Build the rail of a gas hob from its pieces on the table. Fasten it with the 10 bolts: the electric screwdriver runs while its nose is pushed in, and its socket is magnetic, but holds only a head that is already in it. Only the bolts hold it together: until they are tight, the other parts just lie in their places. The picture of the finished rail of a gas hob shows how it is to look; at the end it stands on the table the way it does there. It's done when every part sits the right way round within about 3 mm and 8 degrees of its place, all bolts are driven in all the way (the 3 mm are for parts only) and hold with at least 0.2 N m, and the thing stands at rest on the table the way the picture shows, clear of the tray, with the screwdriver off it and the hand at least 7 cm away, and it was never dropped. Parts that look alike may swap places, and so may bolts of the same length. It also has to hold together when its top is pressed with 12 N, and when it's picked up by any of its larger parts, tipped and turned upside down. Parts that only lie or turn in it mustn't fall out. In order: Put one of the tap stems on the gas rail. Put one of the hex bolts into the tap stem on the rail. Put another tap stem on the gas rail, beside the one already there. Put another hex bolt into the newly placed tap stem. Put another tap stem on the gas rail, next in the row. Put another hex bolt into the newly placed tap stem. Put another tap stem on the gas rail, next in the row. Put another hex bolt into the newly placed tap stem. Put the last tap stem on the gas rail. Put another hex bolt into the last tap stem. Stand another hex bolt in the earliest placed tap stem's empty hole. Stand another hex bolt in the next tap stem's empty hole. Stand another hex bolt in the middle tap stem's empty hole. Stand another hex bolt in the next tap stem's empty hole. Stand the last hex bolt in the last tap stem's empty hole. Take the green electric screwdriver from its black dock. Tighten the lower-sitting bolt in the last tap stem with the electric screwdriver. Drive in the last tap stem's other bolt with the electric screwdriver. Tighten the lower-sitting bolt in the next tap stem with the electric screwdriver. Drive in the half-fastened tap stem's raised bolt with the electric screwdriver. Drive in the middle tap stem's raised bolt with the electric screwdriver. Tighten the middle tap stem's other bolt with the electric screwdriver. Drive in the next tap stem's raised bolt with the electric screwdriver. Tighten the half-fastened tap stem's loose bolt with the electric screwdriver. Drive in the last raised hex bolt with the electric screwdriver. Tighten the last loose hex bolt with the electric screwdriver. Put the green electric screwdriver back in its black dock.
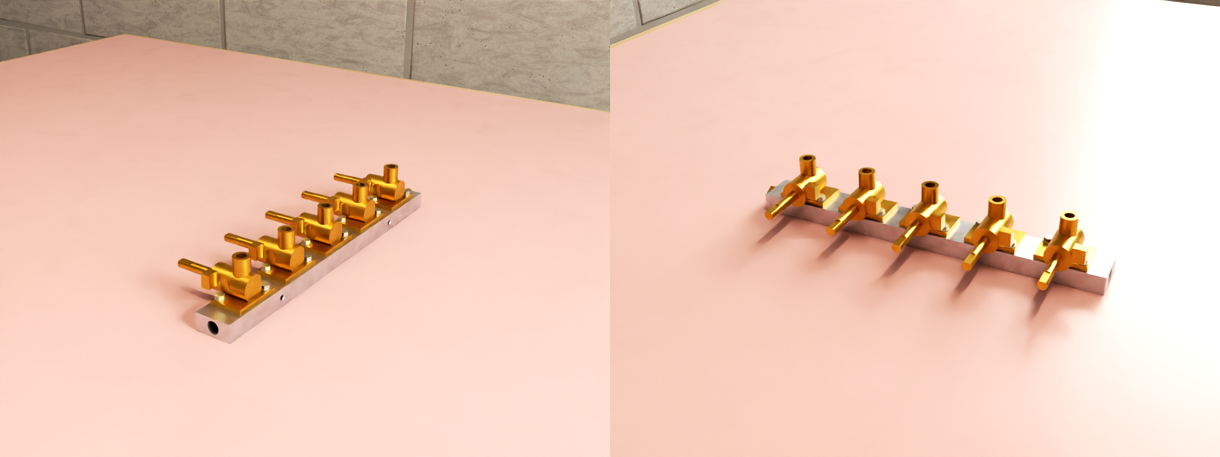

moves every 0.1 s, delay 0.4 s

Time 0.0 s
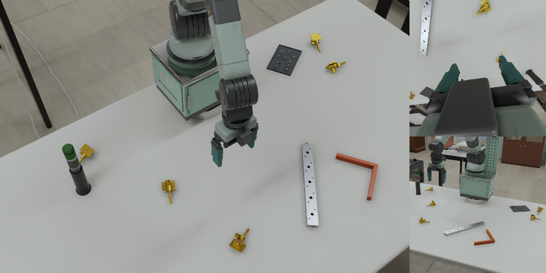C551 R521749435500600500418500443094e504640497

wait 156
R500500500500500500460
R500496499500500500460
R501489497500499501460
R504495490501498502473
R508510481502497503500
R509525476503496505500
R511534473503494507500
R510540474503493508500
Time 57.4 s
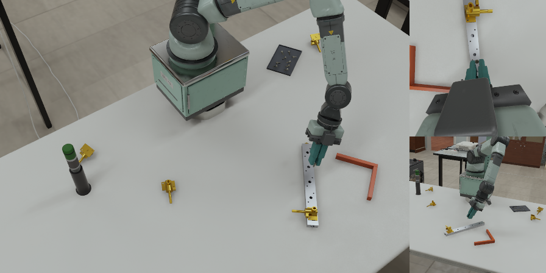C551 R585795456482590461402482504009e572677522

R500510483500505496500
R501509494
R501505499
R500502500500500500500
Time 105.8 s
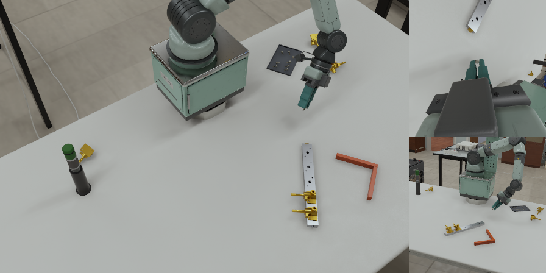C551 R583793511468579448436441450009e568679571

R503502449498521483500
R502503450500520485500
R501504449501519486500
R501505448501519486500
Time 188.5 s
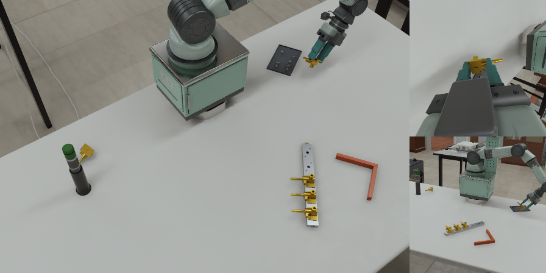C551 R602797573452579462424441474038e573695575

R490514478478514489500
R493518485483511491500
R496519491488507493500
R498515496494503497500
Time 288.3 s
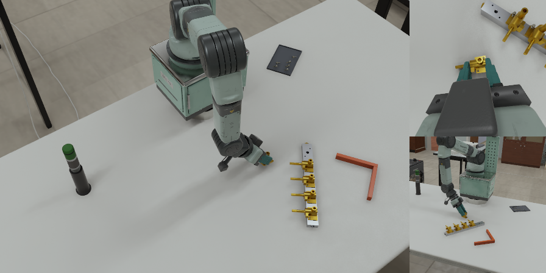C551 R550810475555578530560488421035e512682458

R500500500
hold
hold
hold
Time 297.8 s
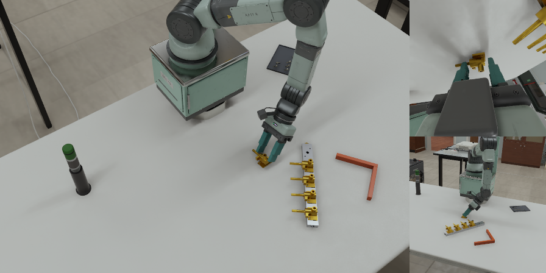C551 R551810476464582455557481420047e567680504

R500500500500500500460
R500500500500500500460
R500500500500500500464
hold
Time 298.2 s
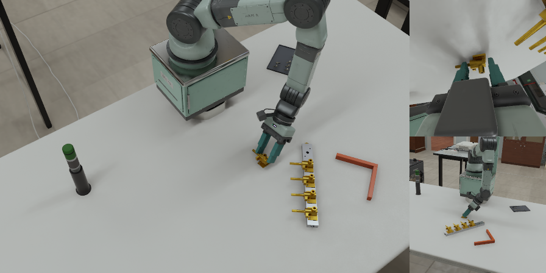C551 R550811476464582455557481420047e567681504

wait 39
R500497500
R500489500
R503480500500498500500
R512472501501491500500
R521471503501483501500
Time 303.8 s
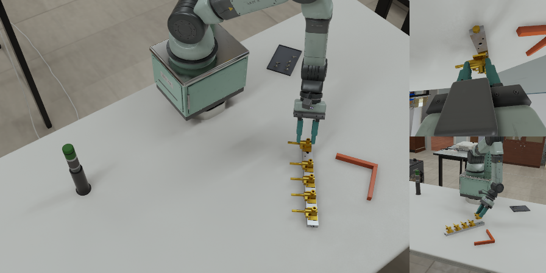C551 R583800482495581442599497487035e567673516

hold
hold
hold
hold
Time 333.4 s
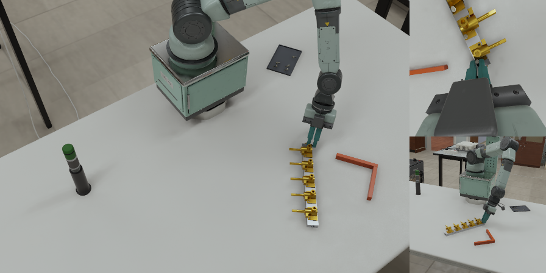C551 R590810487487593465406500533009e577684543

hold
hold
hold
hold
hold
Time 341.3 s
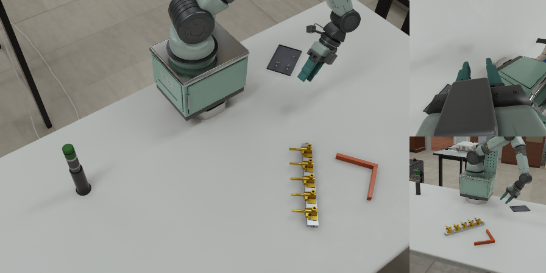C551 R585782538453582467443443441039e565669561

R496512540517482517500
R497515540517484517500
R497518541518484517500
R496523539518485516500
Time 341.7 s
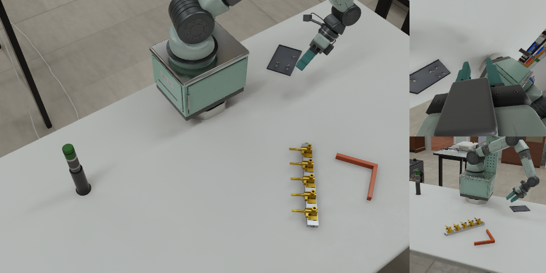C551 R584785554441575469478448418039e569676563

R496527537518487515500
R497528527515490512500
R498528518512492509500
R499521509507495506500
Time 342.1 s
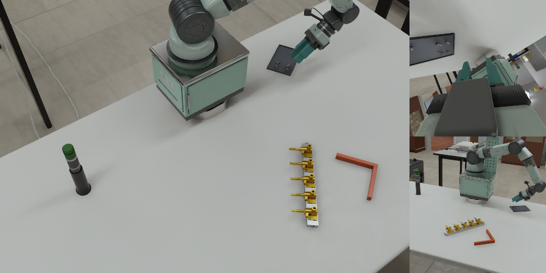C551 R582791572431566470512470406039e575690566

R499515504504497504500
R500508501
R500503500501500500500
hold
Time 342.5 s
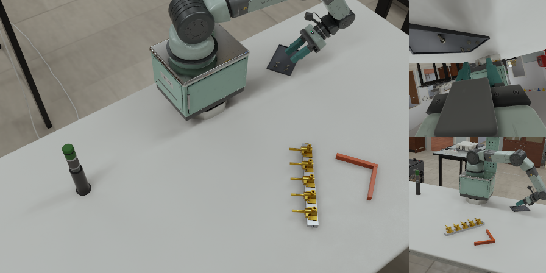C551 R581802584424559472531495405039e579709569

hold
hold
hold
hold
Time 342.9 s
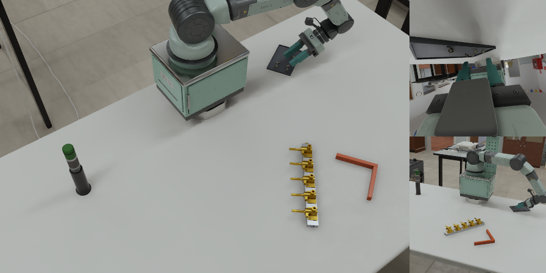C551 R580807585423557472534500406039e579715569

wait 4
R500501500500500500475
R500503500
R500504500
R500505500500501500500
R500505500
R500506500500501500500
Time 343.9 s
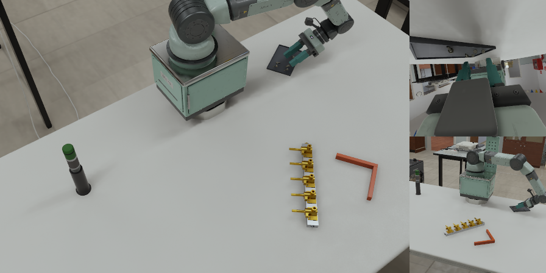C551 R580807585423557472534500406039e579715569

R500506500500501500500
R500505500
R500504500
R500504500
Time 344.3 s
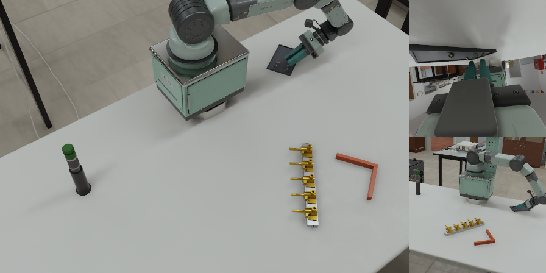C551 R580809585422557473533500406014e579716569

R500504500
R500503500
R500503500
hold
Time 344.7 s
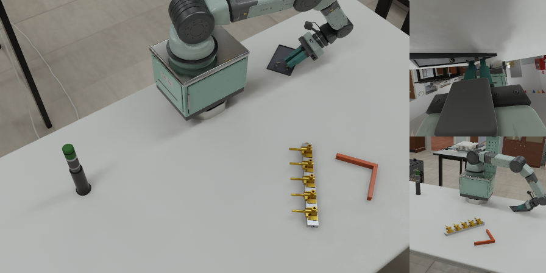C551 R580811585422557473532500405014e579719569

R500502500
R500500500
hold
hold
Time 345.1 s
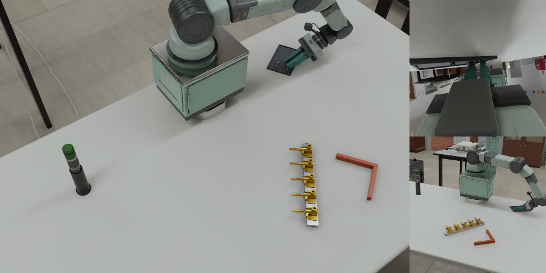C551 R581812585422557473532500405014e579720569

hold
hold
hold
hold
R500500500500500500487
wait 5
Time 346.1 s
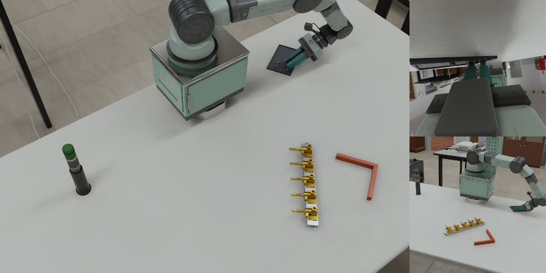C551 R581812585422557473532500405014e579720569

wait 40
R500494500
R500486499
R504480491500502498500
R510475480501505495500
R516476469502508493500
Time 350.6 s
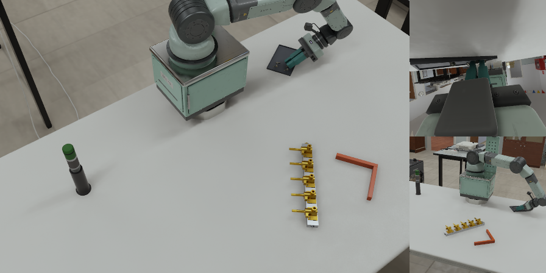C551 R581812585422557473532500405009e579720569

R519480460502509491500
R521485455501510490500
R522488453501512489500
R522491451501513488500
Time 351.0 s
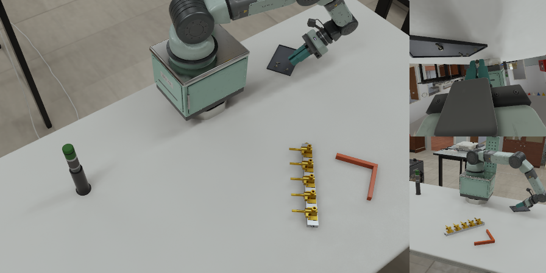C551 R583803579424561478528500404009e580710565

R520493451500512488500
R518493449499513487500
R516493450499514487500
R515493448498515486500
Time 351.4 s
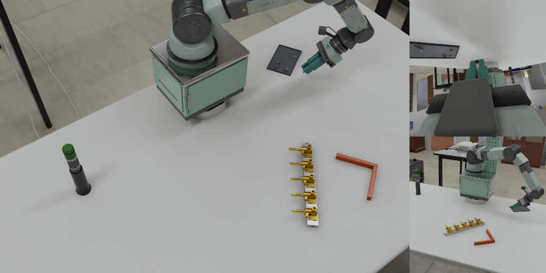C551 R593797560432573492511499401009e580696549

R513495448497515486500
R511495447496515486500
R508495447496515486500
R505496447495515486500
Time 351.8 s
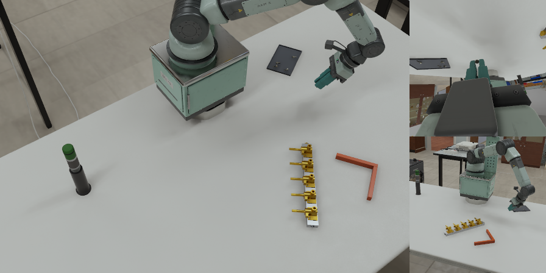C551 R601794538446584503490498400009e577686533

R502497444494516486500
R498497446494515486500
R494497444493515486500
R492498445492515487500
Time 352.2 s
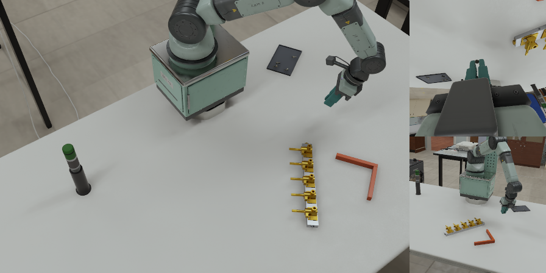C551 R605792515467594508467497405009e571677520

R490498446491515488500
R487498446491515489500
R485500446491515489500
R483501447491514490500
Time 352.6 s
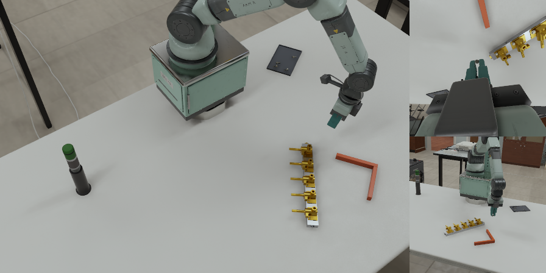C551 R604791491488599504446497416009e563670510

R480501447491514491500
R478501446490513492500
R478503447490512492500
R478505448491511493500
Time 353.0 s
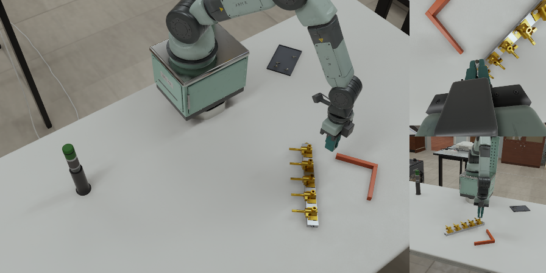C551 R598791468505600492428498430009e557667502

R477506450492511494500
R480509456493509496500
R484512465494507497500
R491513480496504498500
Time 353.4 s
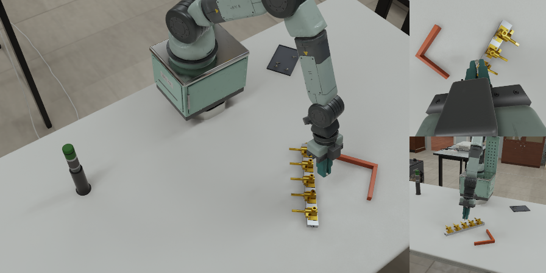C551 R589792445514596477416499445009e552667494

R495512491
R500508498499500499500
hold
hold
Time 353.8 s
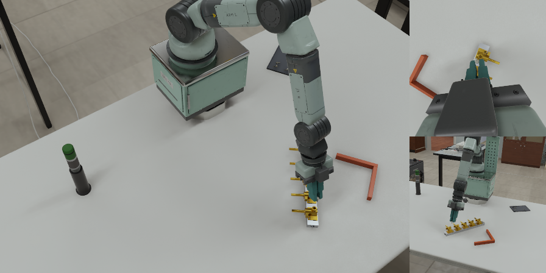C551 R582796428516593466410500456009e549672486

hold
hold
hold
hold
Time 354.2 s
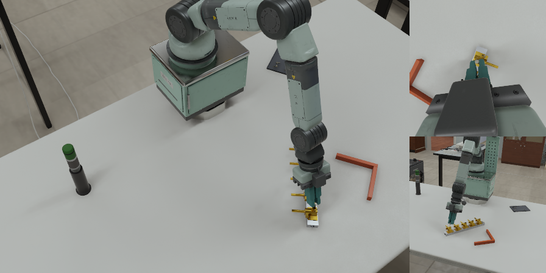C551 R581799426517592465410500457009e549675484

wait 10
R500501500
R500503501
R501504501
R501505501
hold
R500502500
R500502500
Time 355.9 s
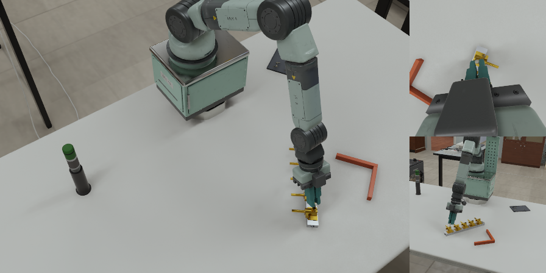C551 R581799427517592465410500457009e550675484

R500503500
R500503500
R500502500
R500502500
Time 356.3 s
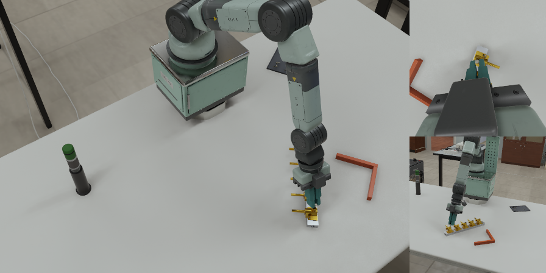C551 R581801427517592465410500457009e550676484

R500502500
R500503500
R500503500
hold
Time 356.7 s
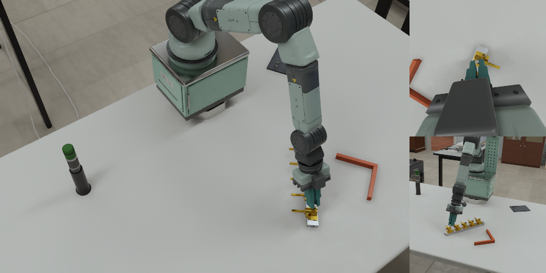C551 R581802427517592465410500457009e551677483

hold
hold
hold
hold
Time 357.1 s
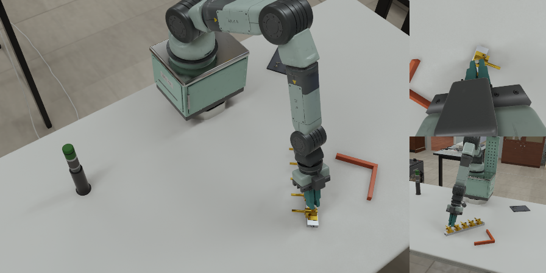C551 R581803427517592465410500457009e551678483

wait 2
R500500500501500500515
R500500500501500500504
R500499500
R499496501
R498492503
R498488504
R497487505500500500526
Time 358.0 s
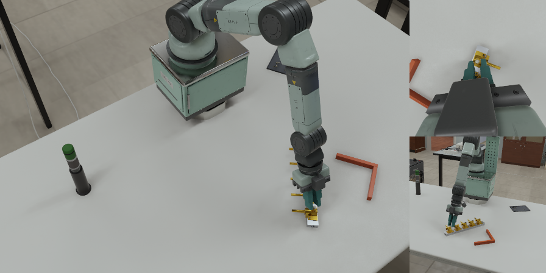C551 R582803427517592466410500457023e550678482

R497489505
R498491503
hold
hold
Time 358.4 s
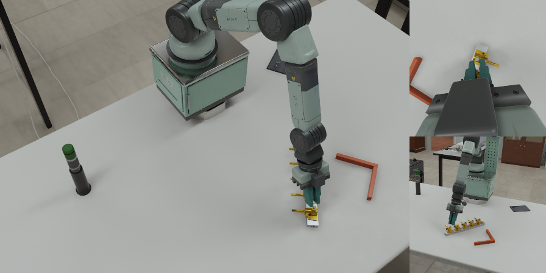C551 R581800428517592466410500457013e550675484

R500500501
hold
hold
hold
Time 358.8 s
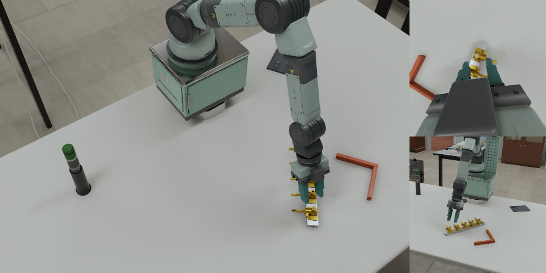C551 R580796429517592466410500457039e548672485

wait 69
R501498501
R502493505500500501500
R505488512500499503500
R511487523500496506500
R516487534500494508500
R519491543500493510500
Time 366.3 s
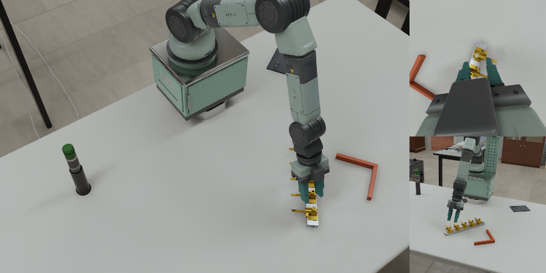C551 R580796429517592466410500457039e548671486

R520494548501492512500
R519496549501492513500
R519498550502491514500
R517499550502490515500
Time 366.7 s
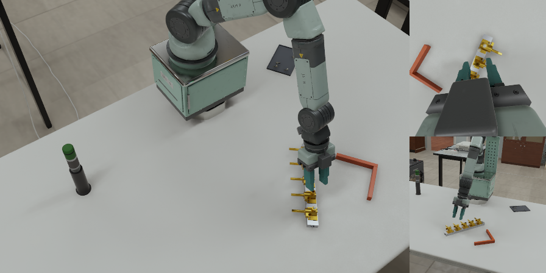C551 R584790439512593466413494452039e554667497

R516500552503489516500
R515501553504489516500
R513501552505489516500
R511501552505489516500
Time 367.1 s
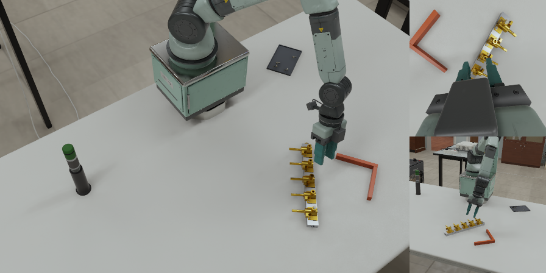C551 R592788460498595469422479441039e564668518

R509502554506488517500
R505502552507489517500
R502503554507489517500
R499503554508489516500
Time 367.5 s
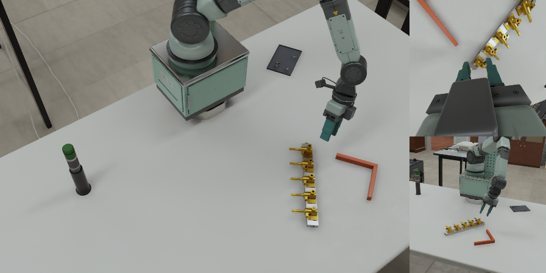C551 R598788482481594472439466428039e569671533

R497505556509489516500
R495506555509490516500
R492507554509490515500
R488507554510491515500
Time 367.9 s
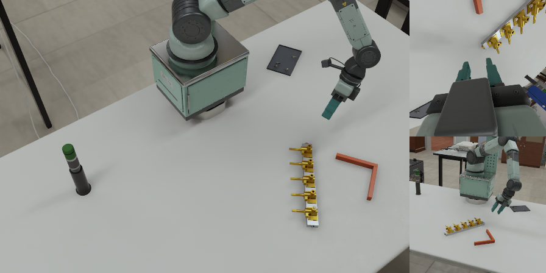C551 R601789505463589475462460417039e573676542

R485507553511491515500
R484509551510492514500e505520518
R482510552510493514500
R481510551510493513500
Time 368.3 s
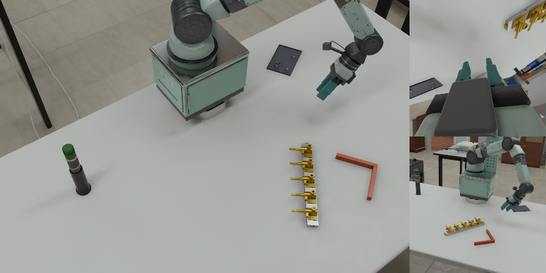C551 R598792529446581478485465407039e576683550

R480511550510494512500
R479513548510495511500
R479515546509496510500
R484516536507497507500
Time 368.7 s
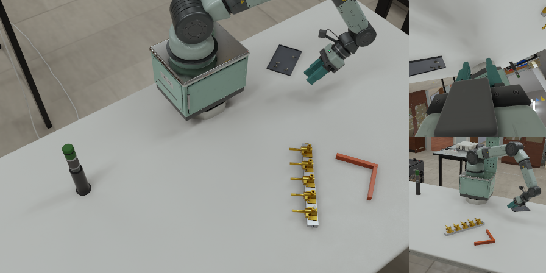C551 R591795552432571482503478402039e578692557

R489516526505498505500
R492514516503498504500
R496509507502499502500
R499505502
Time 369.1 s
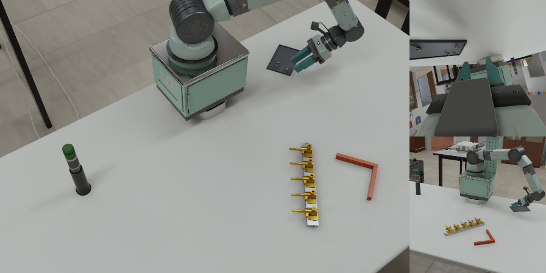C551 R582800572422561485514493401039e579702564

hold
hold
hold
hold
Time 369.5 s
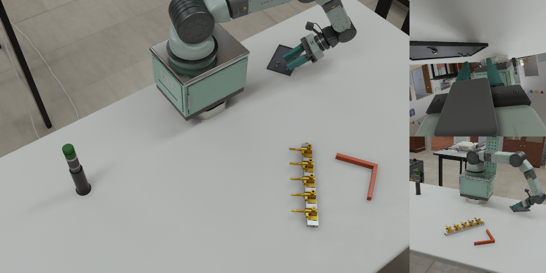C551 R578806580419557486517499401039e579709567

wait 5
R500501500500500500475
R500503500
R500505500
R500505499
R500505499
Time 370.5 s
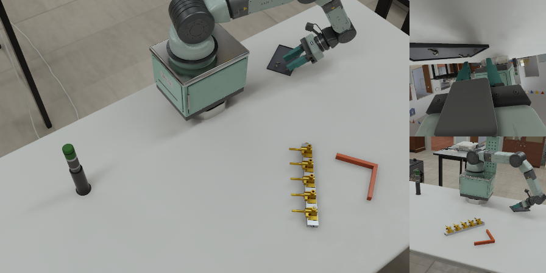C551 R578806580419557486516500401039e579709567

R500506500
R500506500
R500505500
R501504500
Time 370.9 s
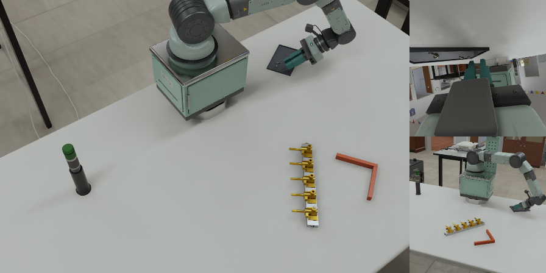C551 R578808580419557486516500401014e579711567

R500504500
R500504500
R500503500
R500503500
